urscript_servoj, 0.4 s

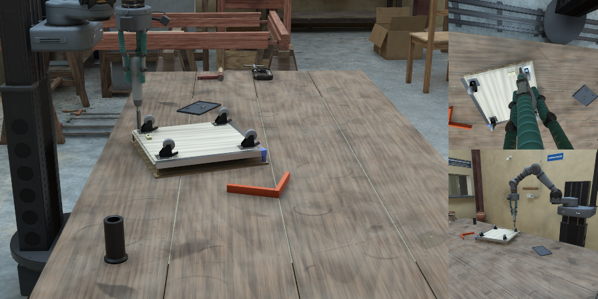R joints 36 30 34 93 -17 62 49, 352 -451 215, 0 1 -100, -75 66 1, 33. Torso joints 788. Base. Camera 598 -2337 649, 0 94 -33, 100 0 -1
servoj([0.6233, 0.5188, 0.5918, 1.6282, -0.3019, 1.0837, 0.8568])
rq_move(189)
set_torso([0.788])
set_base([0.000, 0.000, 0.0000])

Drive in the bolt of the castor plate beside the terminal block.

servoj([0.5990, 0.5450, 0.5781, 1.6622, -0.2932, 1.0591, 0.9270])
rq_move(216)
